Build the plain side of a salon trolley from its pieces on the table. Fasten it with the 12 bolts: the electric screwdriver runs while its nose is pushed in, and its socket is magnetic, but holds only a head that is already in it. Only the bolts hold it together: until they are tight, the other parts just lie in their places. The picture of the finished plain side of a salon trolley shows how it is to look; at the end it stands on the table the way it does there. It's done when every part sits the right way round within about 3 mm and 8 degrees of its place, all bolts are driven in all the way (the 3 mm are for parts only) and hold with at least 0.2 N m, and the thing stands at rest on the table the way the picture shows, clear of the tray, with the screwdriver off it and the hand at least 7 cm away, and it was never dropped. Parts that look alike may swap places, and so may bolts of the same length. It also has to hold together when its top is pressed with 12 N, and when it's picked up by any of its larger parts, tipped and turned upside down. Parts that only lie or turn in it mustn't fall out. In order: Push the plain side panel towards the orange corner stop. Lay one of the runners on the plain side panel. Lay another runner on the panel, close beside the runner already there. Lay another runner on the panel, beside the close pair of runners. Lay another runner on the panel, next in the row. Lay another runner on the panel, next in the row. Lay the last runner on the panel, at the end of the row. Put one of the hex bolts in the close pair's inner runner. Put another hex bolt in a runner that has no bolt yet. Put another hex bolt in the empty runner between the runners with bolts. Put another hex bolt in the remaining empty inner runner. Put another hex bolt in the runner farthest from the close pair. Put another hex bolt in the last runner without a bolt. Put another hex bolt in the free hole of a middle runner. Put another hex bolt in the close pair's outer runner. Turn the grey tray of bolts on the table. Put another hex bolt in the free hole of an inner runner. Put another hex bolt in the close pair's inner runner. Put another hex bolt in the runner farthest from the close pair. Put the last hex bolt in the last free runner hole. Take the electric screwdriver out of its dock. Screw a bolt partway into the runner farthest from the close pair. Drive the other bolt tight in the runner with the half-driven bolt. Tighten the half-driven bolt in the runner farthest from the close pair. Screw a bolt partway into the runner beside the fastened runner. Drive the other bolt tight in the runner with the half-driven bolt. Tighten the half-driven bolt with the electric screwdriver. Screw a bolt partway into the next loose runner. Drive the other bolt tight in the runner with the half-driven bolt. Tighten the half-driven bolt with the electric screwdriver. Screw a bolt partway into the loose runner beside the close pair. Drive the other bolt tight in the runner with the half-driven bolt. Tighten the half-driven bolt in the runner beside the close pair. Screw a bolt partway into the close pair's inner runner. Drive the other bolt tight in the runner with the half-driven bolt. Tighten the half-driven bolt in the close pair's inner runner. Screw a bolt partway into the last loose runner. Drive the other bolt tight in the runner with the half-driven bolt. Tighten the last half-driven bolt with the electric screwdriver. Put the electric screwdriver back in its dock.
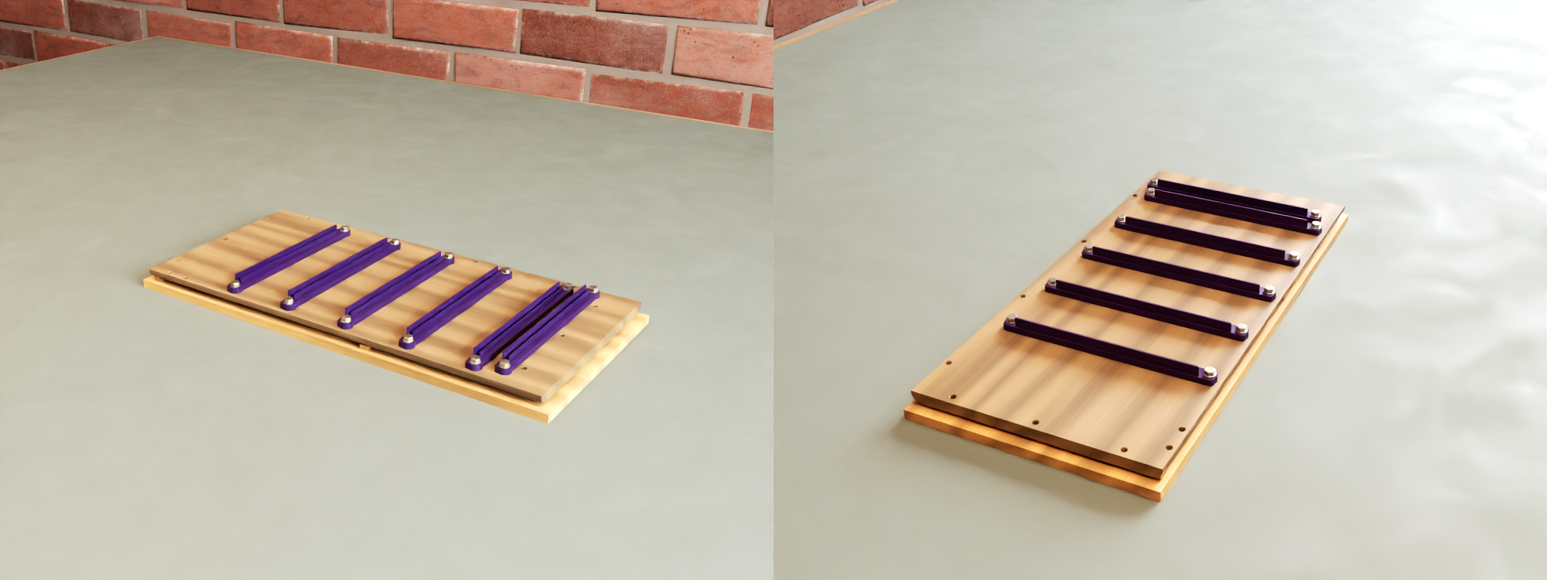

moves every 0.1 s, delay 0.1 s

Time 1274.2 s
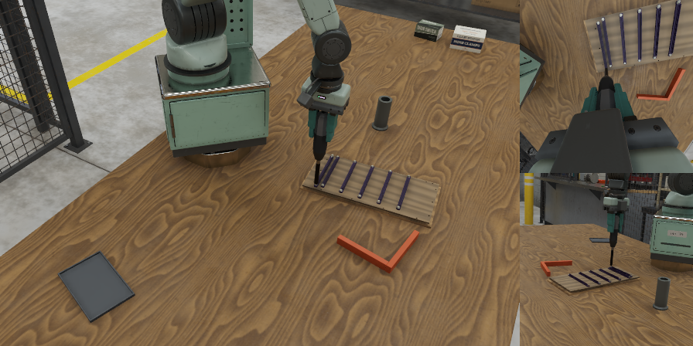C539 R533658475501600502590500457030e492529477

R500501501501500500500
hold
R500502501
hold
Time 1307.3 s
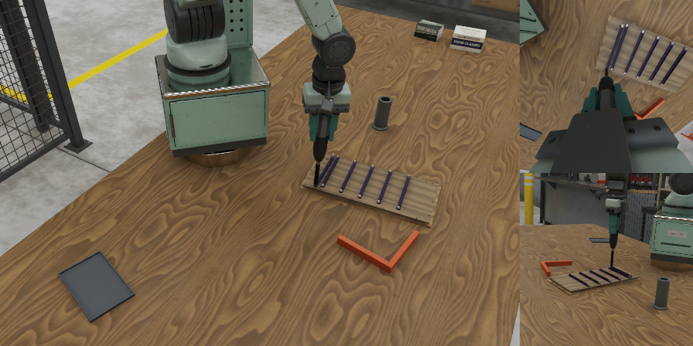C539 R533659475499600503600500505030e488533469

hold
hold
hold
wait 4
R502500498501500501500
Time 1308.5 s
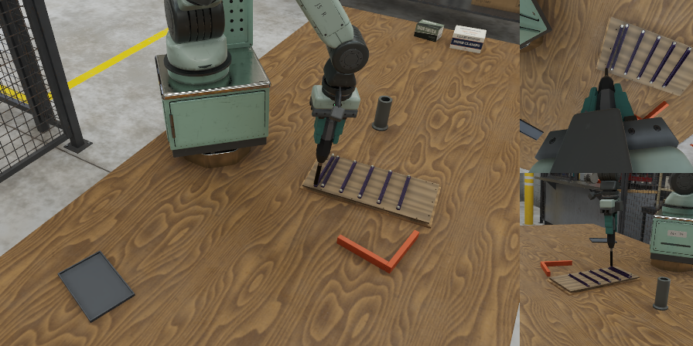C539 R536659472490599512599509505030e489537463

R516506483513500512500
R514507485512500511500
R511506488510501508500
R506503493505501504500
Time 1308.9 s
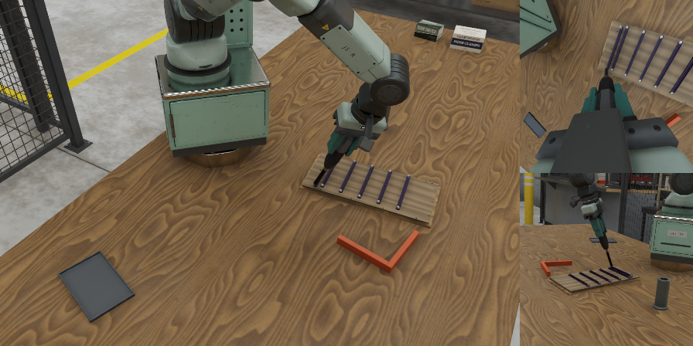C539 R543662465471590533596527509030e496558449

hold
R501497500
R500494500
R497492503497500497500
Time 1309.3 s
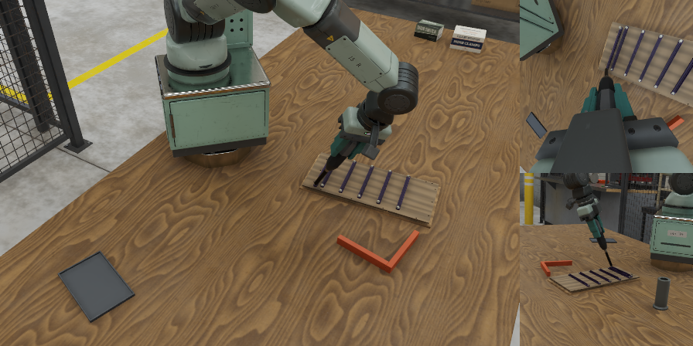C539 R544661464471590533596527509030e497558448

R495491506495500495500
R495492507495502496500
R496495509495506497500
R499496519494510497500
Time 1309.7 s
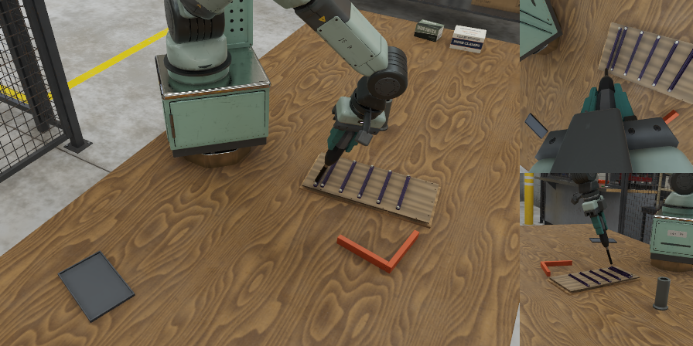C539 R542658467477593528597522505030e493552452

R502496530493512497500
R504496538493512497500
R505496543493512497500
R506496544493512497500
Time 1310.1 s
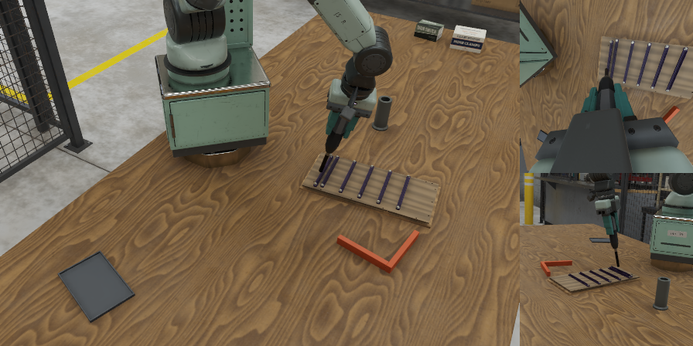C539 R543657481486597521597517485030e494542460

R507496543493512497500
R506497541492512497500
R504497537492512496500
R502498525494511497500
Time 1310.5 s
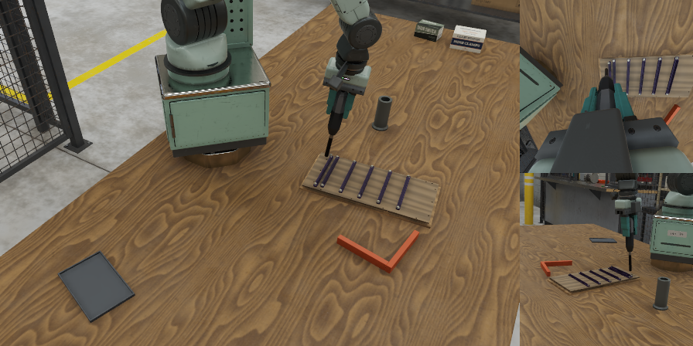C539 R546656501495599509593508464030e502532481

R500498513496508498500
R499499506498504499500
R500499502
hold
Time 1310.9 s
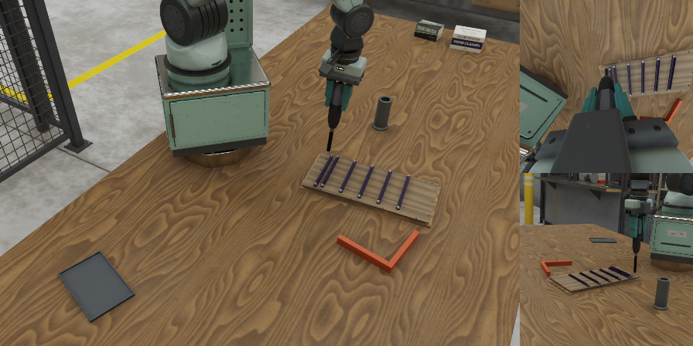C539 R546656504498600506590504457030e503530487

hold
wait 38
R500500500499500499500
hold
R500500500499500499500
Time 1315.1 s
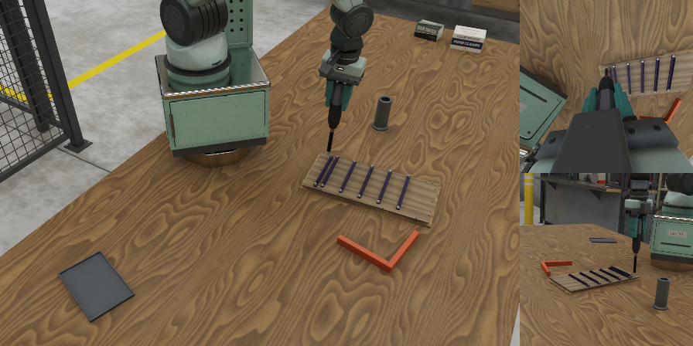C539 R546656504499600505590503457030e503530487

R500499500499500499500
R500499500499500499500
R500500500499500499500
R500500500499500499500
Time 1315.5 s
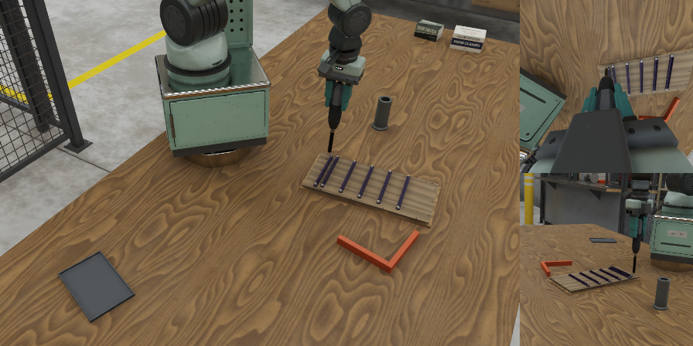C539 R546656504500600504590502457030e503529489

R500500500499500498500
hold
R499500500499500499500
R499500499499500499500
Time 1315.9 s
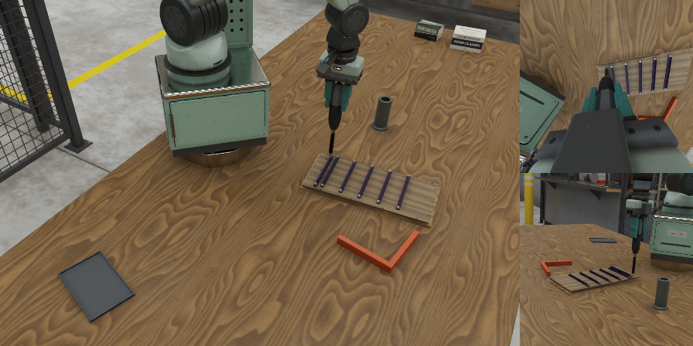C539 R546657504502600503590499457030e504528490

R500500499499500499500
R500499500499500499500
R500500500
R500501500
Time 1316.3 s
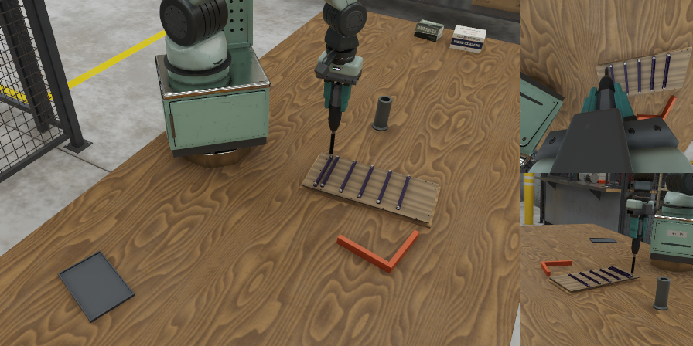C539 R546657504504600501590497457030e504528492

R500502500
R500501500
R501501499500500501500
R503501498501500502500
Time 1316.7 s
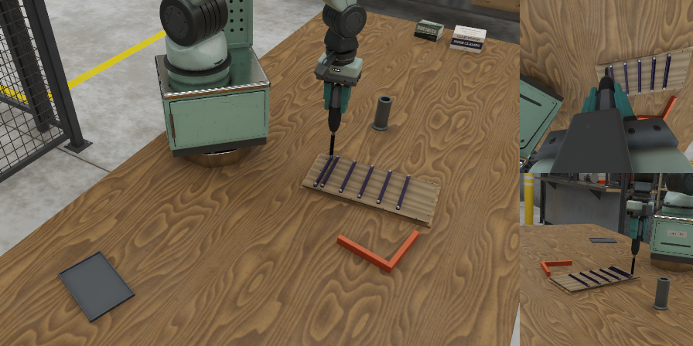C539 R546658504503600501590497457030e504528492

R503501498502500502500
R501500499
hold
hold
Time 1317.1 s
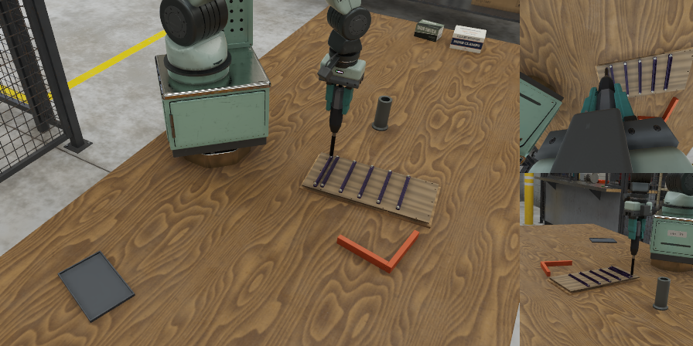C539 R546658503501600503590500457030e505530489

hold
hold
hold
R500500500
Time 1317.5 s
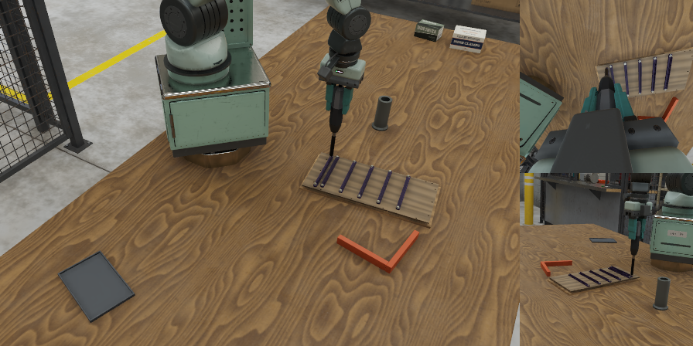C539 R546658503501600503590500457030e505530489

R500501500
R500503500
R500504500
R500504500
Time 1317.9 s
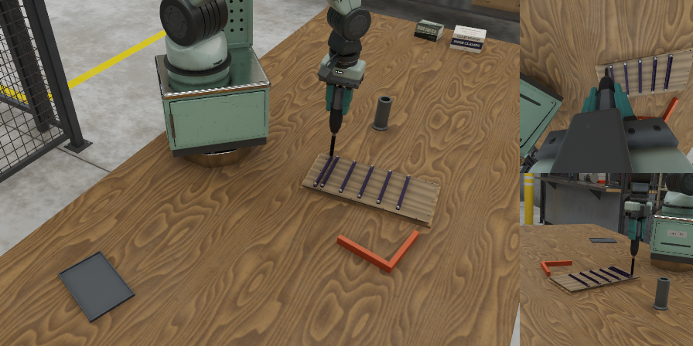C539 R546659503501600503590500457030e505530489

hold
hold
hold
hold
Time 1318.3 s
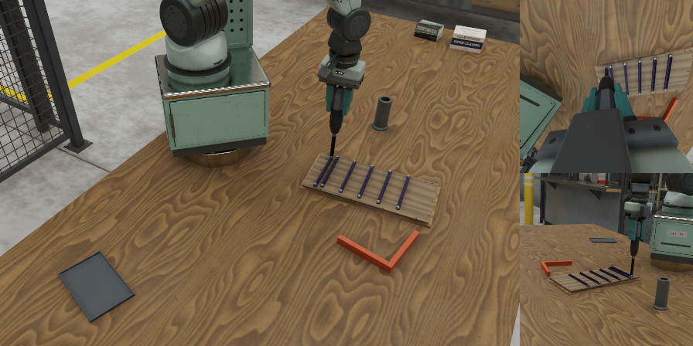C539 R547659503502600502590500457030e506530489

hold
hold
hold
hold
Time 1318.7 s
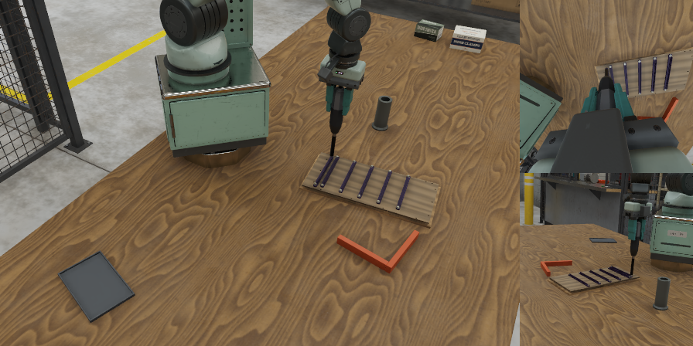C539 R547659503502600502590500457030e506530489

hold
hold
hold
hold
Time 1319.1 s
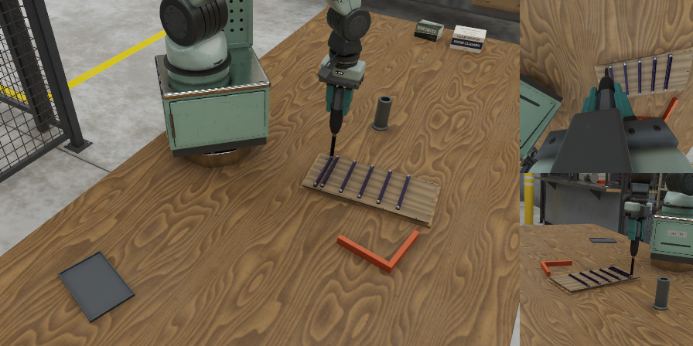C539 R547659503502600502590500457030e506530489

hold
hold
R499501500
R499500500
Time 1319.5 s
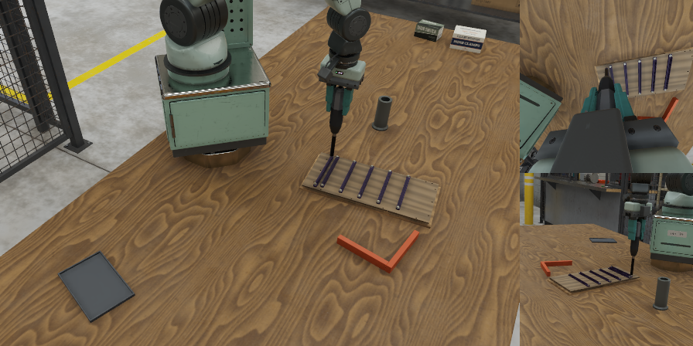C539 R547659503502600502590500457030e506530489

hold
R500501501
hold
hold
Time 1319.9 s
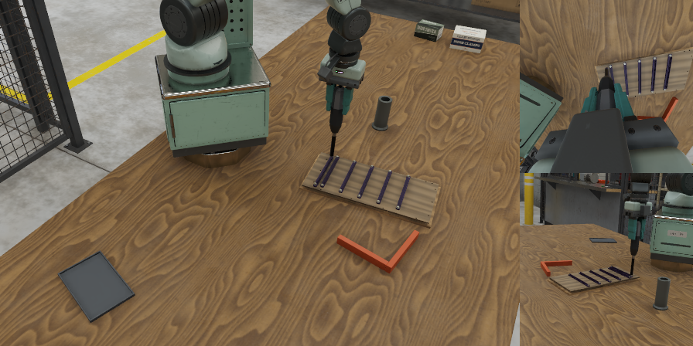C539 R547658503501600502590500457030e505530490

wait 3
R499501500
hold
R499500500
R500500500
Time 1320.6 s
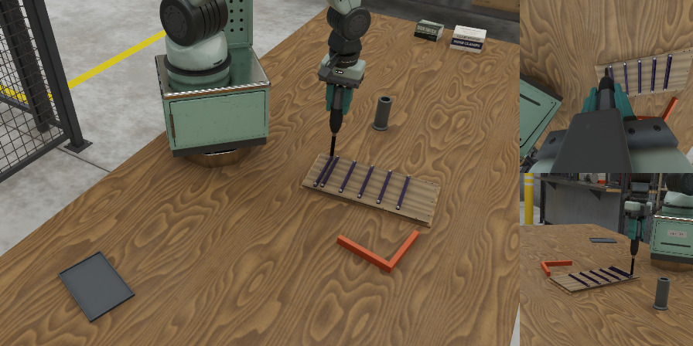C539 R547658503502600502590499457030e505530489

hold
hold
R501501500
hold
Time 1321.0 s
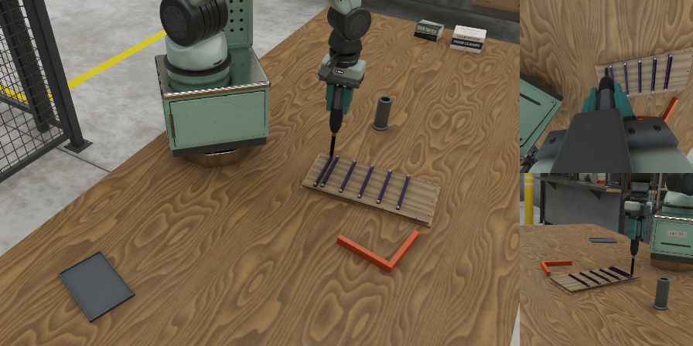C539 R547658503501600503590500457030e505530489

R500501501
hold
hold
R499501501
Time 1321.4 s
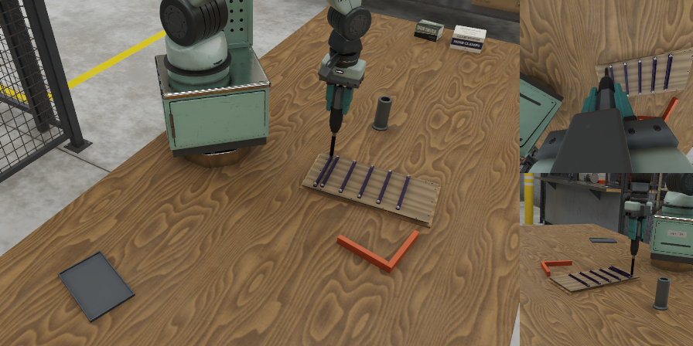C539 R547658503501600502590500457030e505530489

hold
R499501500
R499501499
hold
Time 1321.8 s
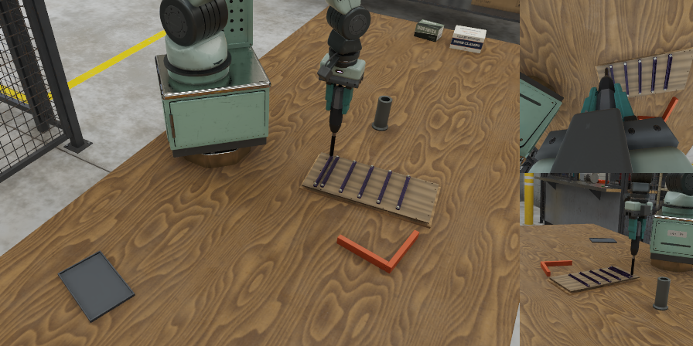C539 R546658503502600502590500457030e505530490

R500501499
R500501500
hold
hold
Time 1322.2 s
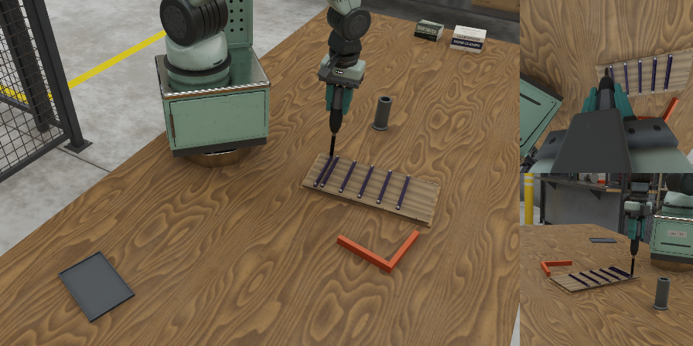C539 R546658503501600503590500457030e505530489

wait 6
R500501500
R500502500
R500503500
R500503500
R500503500
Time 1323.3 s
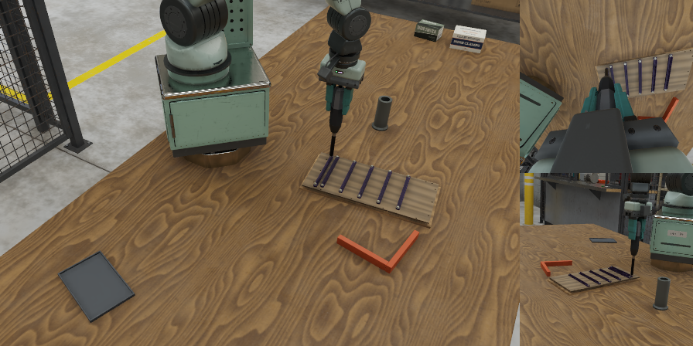C539 R547659503501600503590500457030e505530489

R500503500
hold
hold
hold
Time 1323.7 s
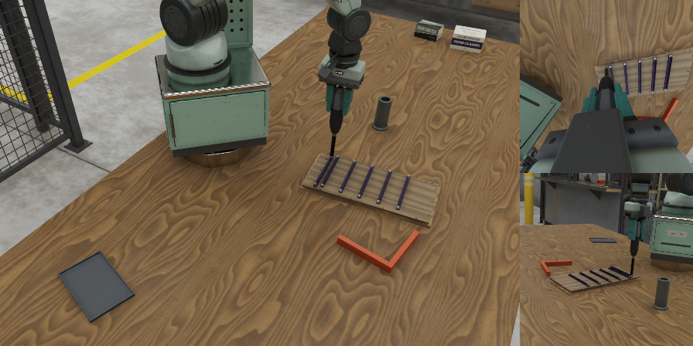C539 R547659503502600502590500457030e506530489

hold
hold
hold
hold
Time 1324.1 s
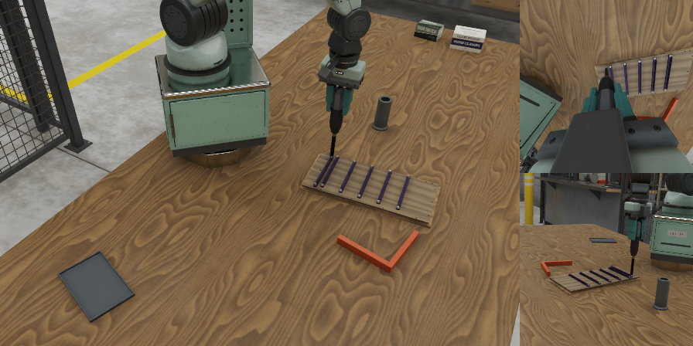C539 R547659503502600502590500457030e506530489

hold
hold
hold
hold
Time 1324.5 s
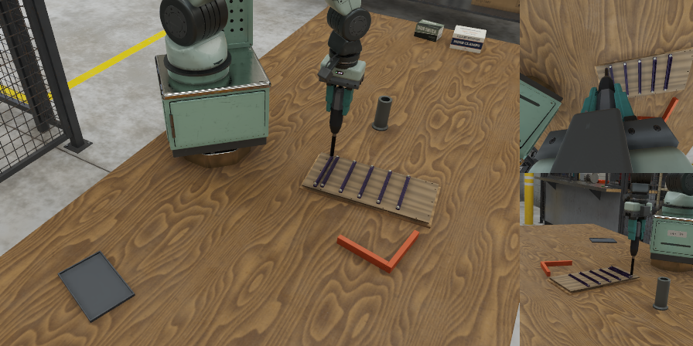C539 R547659503502600502590500457030e506530489

hold
hold
R499501500
R499500500
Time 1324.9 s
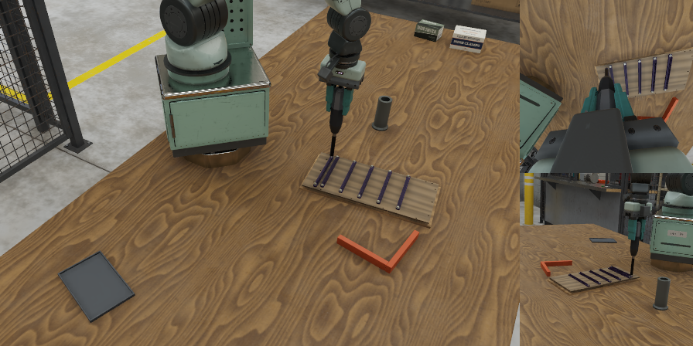C539 R547659503502600503590500457030e506530489

hold
hold
hold
hold
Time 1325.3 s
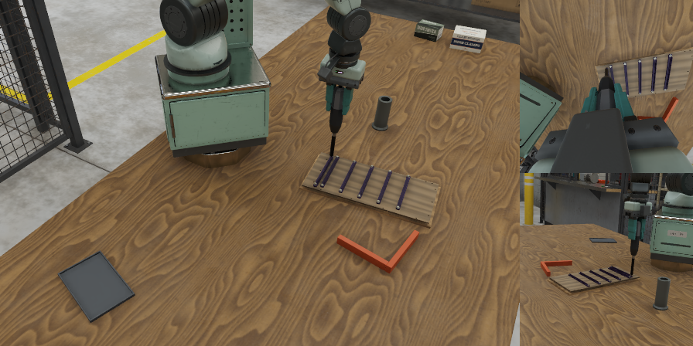C539 R547658503501600503590500457030e505530489

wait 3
R500501500
R500500500
hold
R500500500
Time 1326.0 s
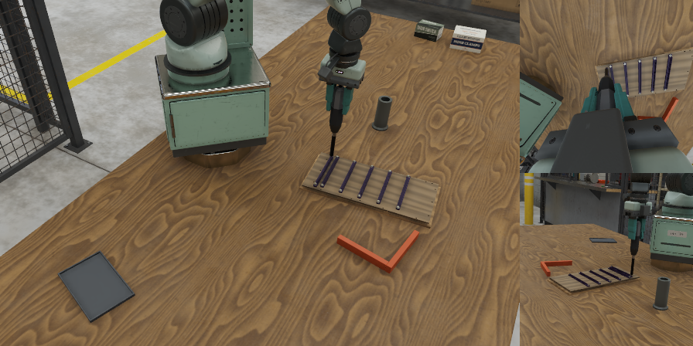C539 R547658503501600503590500457030e505530489

R500500499
hold
R501500500
R501500501
hold
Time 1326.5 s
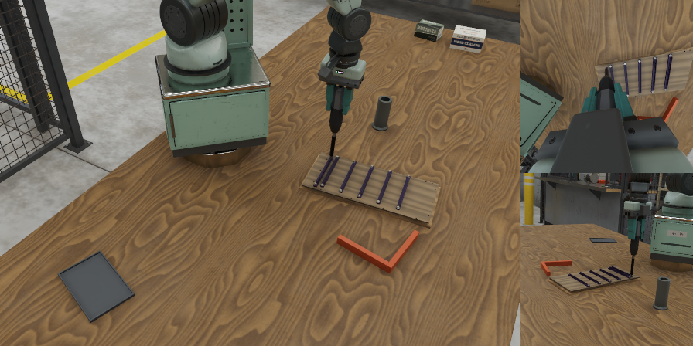C539 R547658503501600503590500457030e505530489

R500500501
R499500502
hold
R499500500
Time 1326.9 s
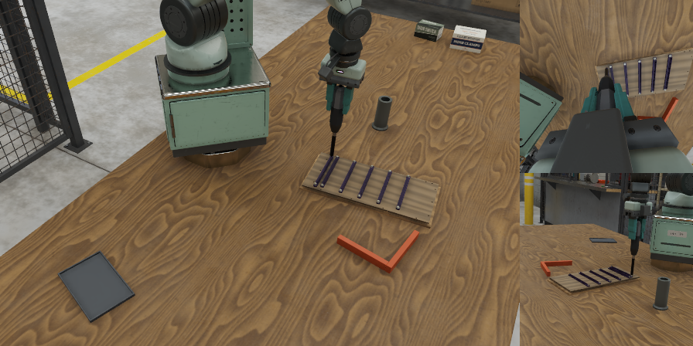C539 R547658504501600502590500457030e505530489

R499500499
hold
R499500499
R500500499
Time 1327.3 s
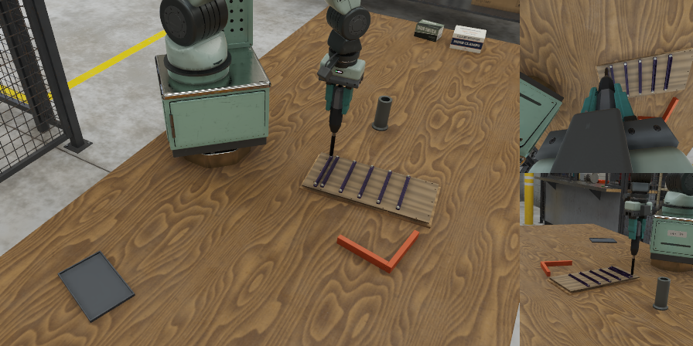C539 R546658503502600503590500457030e505530489

hold
R501500500
hold
hold
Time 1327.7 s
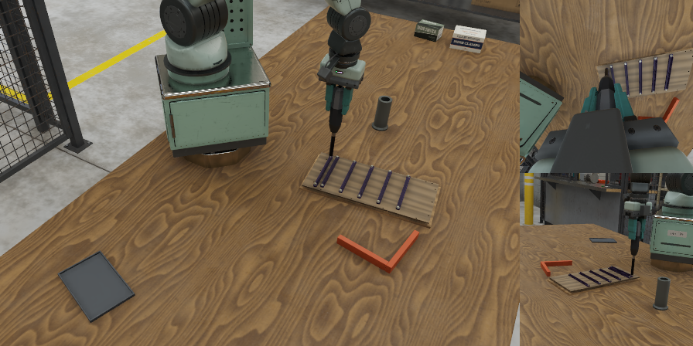C539 R546658503501600503590500457030e505530489

hold
hold
hold
hold
hold
